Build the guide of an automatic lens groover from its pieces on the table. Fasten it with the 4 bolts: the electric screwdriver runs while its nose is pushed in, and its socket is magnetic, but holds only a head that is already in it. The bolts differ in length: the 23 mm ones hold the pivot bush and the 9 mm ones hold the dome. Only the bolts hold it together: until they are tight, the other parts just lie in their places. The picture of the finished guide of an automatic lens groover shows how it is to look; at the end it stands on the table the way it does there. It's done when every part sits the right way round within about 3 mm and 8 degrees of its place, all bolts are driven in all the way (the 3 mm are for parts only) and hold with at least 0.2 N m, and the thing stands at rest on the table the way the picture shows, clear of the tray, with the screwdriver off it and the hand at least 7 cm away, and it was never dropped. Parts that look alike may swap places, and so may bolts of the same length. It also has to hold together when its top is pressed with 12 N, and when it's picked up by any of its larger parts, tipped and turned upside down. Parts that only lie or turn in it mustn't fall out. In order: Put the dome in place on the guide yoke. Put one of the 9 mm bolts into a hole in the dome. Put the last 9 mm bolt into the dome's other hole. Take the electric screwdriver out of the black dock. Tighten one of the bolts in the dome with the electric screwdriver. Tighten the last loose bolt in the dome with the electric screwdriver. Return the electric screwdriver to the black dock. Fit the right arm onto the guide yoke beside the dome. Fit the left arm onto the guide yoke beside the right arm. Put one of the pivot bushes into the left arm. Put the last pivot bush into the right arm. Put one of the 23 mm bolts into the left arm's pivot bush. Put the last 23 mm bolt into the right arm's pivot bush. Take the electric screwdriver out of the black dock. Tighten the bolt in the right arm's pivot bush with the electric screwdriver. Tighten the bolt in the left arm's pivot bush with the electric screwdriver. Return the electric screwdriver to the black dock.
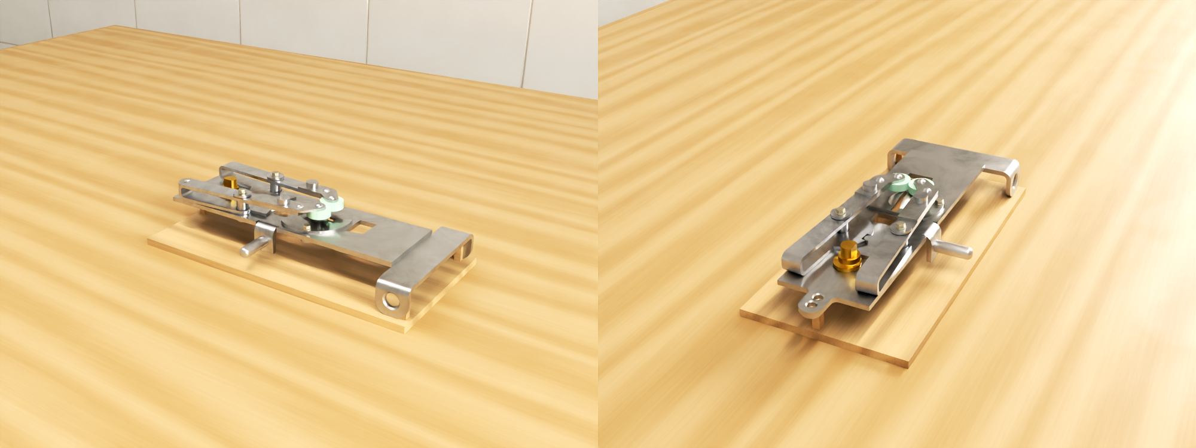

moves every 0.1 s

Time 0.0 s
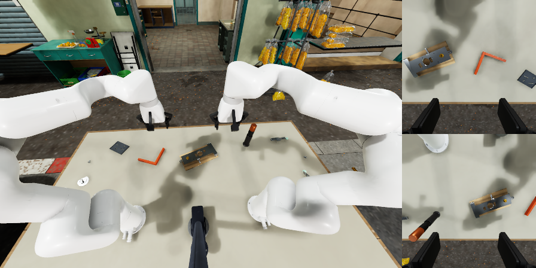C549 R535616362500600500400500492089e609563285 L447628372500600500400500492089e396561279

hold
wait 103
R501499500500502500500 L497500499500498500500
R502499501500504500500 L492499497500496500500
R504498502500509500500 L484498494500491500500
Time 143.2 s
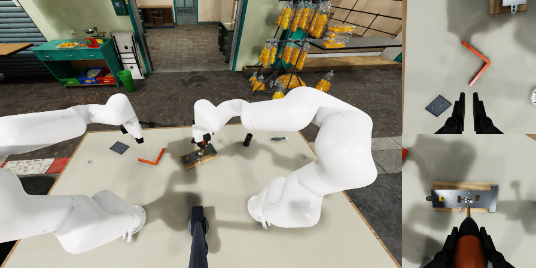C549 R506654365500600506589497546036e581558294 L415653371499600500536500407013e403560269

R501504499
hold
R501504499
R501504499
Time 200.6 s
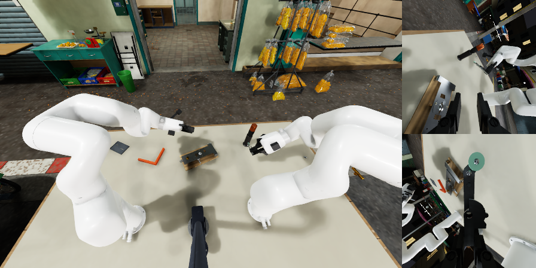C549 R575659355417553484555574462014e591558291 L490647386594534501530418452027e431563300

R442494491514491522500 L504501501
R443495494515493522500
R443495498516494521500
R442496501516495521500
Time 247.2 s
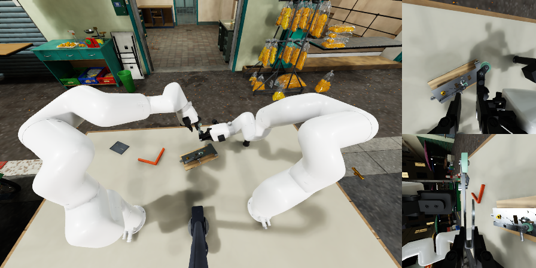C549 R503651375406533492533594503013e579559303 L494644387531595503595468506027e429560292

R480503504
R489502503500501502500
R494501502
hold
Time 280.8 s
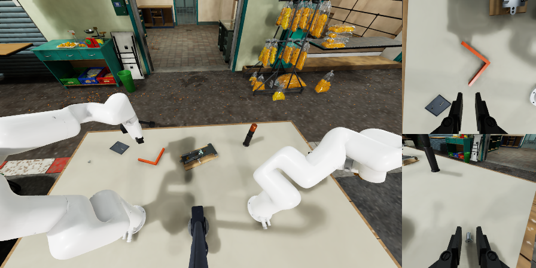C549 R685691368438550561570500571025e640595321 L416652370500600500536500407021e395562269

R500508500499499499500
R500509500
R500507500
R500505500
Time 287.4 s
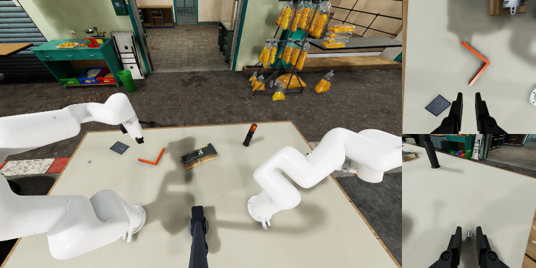C549 R684694368438551560570500572025e640596321 L416652370500600500536500407021e395562269

R500493501494500494500
R499497500494500494500
R499499500495500495500
R500500499497500497500
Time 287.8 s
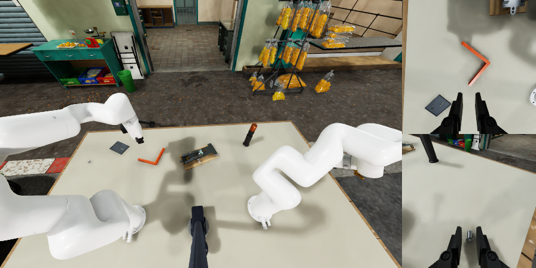C549 R684692368443560556570500572025e635591323 L416652370500600500536500407021e395562269

hold
hold
hold
hold
hold
R500500500
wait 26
R500501500
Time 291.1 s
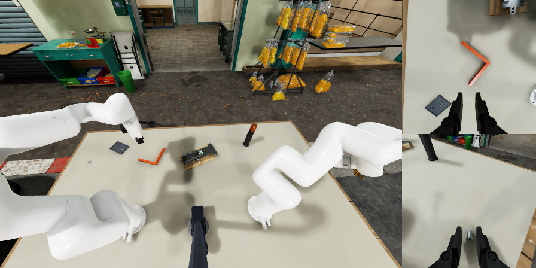C549 R684692368443561555570500572025e635590323 L416652370500600500536500407021e395562269

R500503500
R500505500
R500507500
R501505500
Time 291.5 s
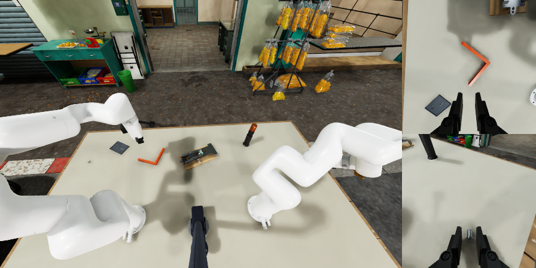C549 R684694368443561555570500572025e635591323 L416652370500600500536500407021e395562269

R500504500
R500501501500500499500
R500501500
R500501500
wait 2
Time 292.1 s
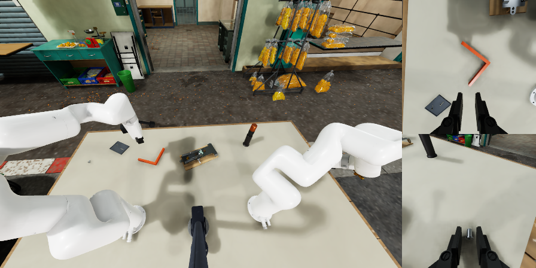C549 R684695368444562555569500572025e635591324 L416652370500600500536500407021e395562269

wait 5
R500501500500500500485
hold
hold
hold
hold
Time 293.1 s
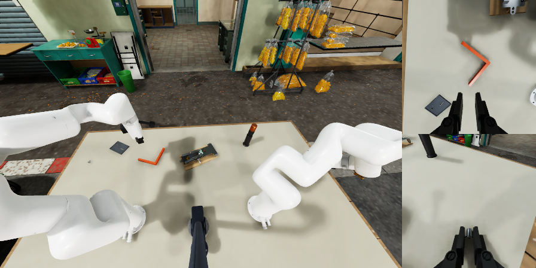C549 R684695368444562555570500572014e635591324 L416652370500600500536500407021e395562269

hold
R500499501
R500496501e497499503
R500492501
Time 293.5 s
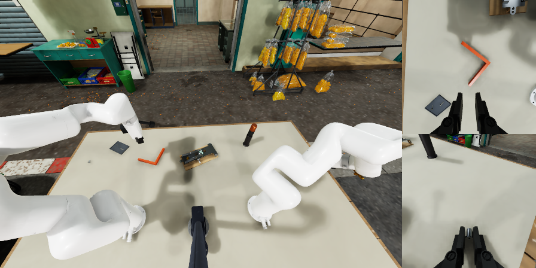C549 R684694368443562555570500572014e635591324 L416652370500600500536500407021e395562269

R501490500
R501492498
hold
hold
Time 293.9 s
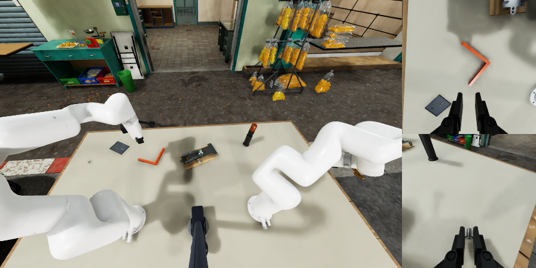C549 R684691368444562555569500572014e634590324 L416652370500600500536500407021e395562269

hold
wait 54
R500499500
R499497500499500500500
R498493499
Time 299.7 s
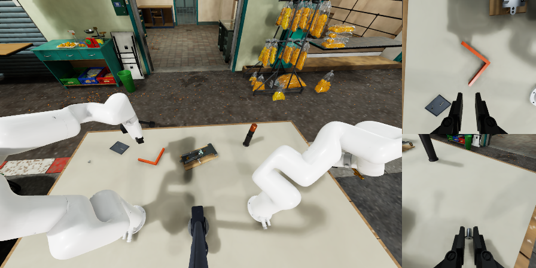C549 R684690368444562554570500572014e634590324 L416652370500600500536500407021e395562269

R493489497498500499500
R486486494497500499500
R478483492496500498500
R471481488494501497500
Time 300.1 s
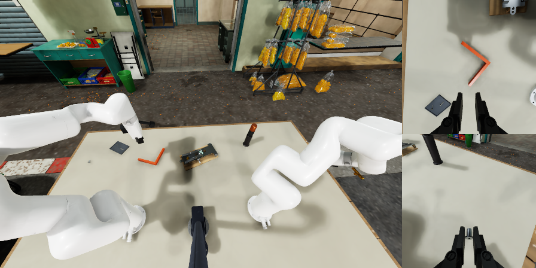C549 R677684365445566552570502571014e628582323 L416652370500600500536500407021e395562269

R462479486492501496500
R455481486490501496500
R450484486489501495500
R449486487489502495500
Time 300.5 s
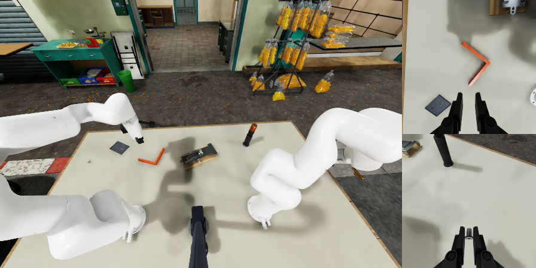C549 R659676359451575544572506569014e609567314 L416652370500600500536500407021e395562269

R447488490489501495500
R446489491489501495500
R444490494490501494500
R445491495490502494500
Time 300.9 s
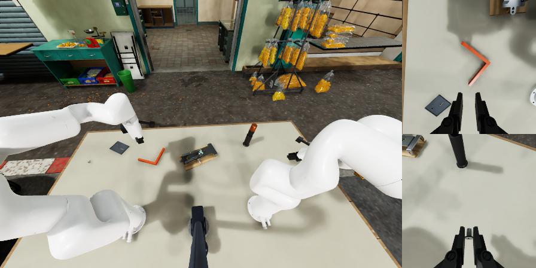C549 R636672355458584534574511566014e591558292 L416652370500600500536500407021e396562269

R445492497490502495500
R445493498490502495500
R444494498490502495500
R443494497490502494500
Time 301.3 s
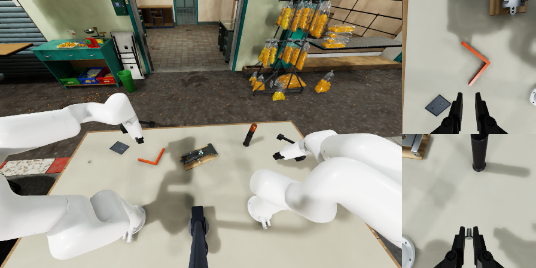C549 R616670354465591524577514562014e577561271 L416652370500600500537500407021e396562269

R443495498490502494500
R445497500491502495500
R445498501491502495500
R445498501491502495500e494509484
